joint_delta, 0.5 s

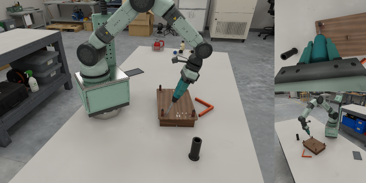R joints -46 42 4 93 -9 66 -6, 318 293 219, -15 -33 -93, -87 49 -3, 36. Camera 920 -245 697, -76 39 -52, 46 89 -2

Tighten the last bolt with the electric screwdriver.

R453500431502546495742464
